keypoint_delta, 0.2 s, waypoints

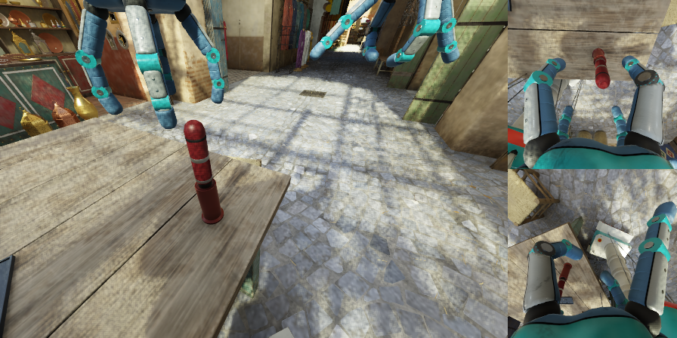R 186 33 291, 0 100 0, -4 0 -100, 39, tips 0 -26 111, 93 0 111, 0 26 111, -96 0 108. L -102 57 211, -1 100 0, -34 0 94, 104, tips 0 60 125, 56 0 125, 0 -57 126, -57 0 125. Base. Head -20 38. Camera 312, 0 62 78, 100 0 0

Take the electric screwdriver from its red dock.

R508500503500500504499500495t500501500i503500498m500500501r500500500 L514502508504499496500500507t500496499i497500499m500504499r504500499 B500500500 E500500
